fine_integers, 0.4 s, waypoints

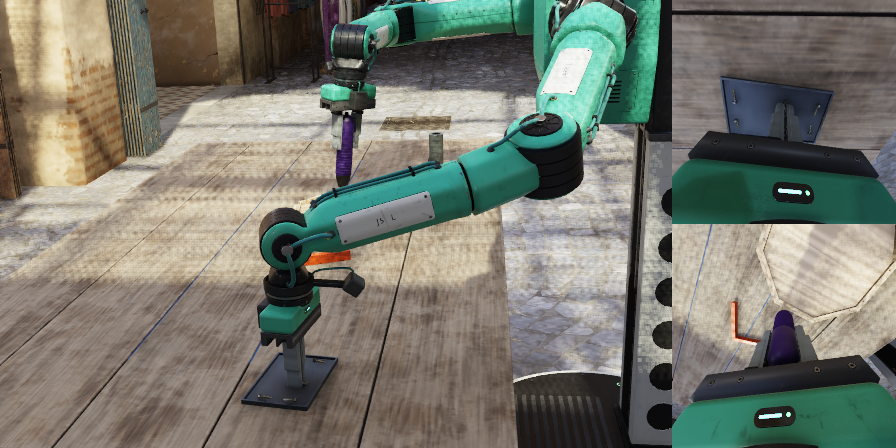R 543 54 202, 11 2 -99, -71 -70 -9, 33. L 522 724 15, 0 0 -100, 17 98 0, 2. Base. Camera 268 1773 589, 17 -94 -31, -99 -16 -5
54256,5351,20224,-28439,11904,-1425,3340,52234,72437,1503,-2752,-31267,15,175,0,0,0

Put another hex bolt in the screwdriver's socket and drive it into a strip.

56169,5674,19954,-28943,12121,11,2340,52220,72477,1726,-2755,-31262,17,0,-2,2,-2
